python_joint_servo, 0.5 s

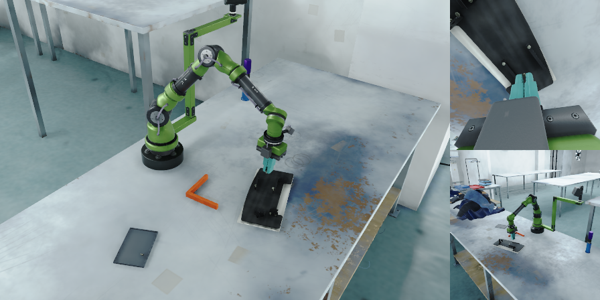R joints -31 35 -29 92 -139 -73 -73, 438 88 97, -7 4 -100, -100 3 7, 6. Camera 996 -1009 1005, -47 68 -56, 81 58 3
arm.servo_j([-0.540, 0.609, -0.505, 1.607, -2.420, -1.270, -1.269])
arm.gripper.move(0.006)

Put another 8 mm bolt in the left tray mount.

arm.servo_j([-0.669, 0.774, -0.483, 1.461, -2.487, -1.182, -1.189])
arm.gripper.move(0.000)
